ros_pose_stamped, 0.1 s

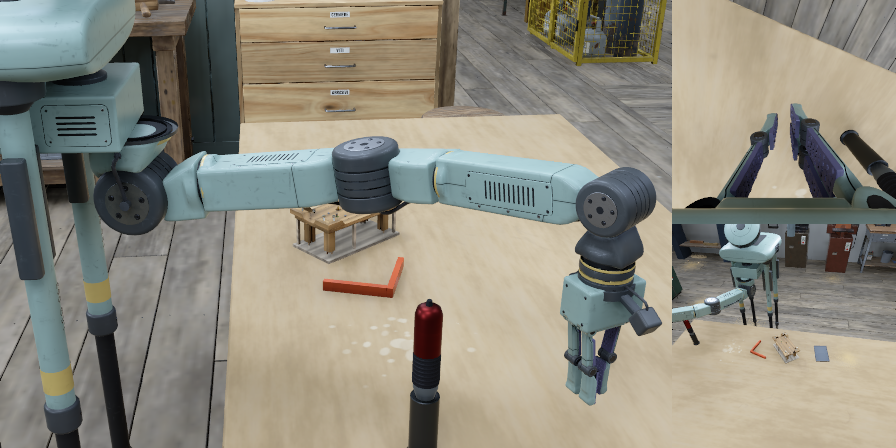R 834 -340 140, 0 0 -100, -93 -37 0, 16. Base. Camera 477 -1224 760, 4 91 -41, 100 -4 0
pose: {position: {x: 0.8338, y: -0.3403, z: 0.1401}, orientation: {x: -0.829, y: 0.559, z: -0.001, w: 0.002}}
gripper: {position: 0.0158}
base: {forward: 0.0000, left: 0.0000, turn_left: 0.000}

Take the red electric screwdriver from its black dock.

pose: {position: {x: 0.8270, y: -0.3397, z: 0.1416}, orientation: {x: -0.841, y: 0.541, z: -0.001, w: 0.002}}
gripper: {position: 0.0558}
base: {forward: 0.0000, left: 0.0001, turn_left: 0.000}
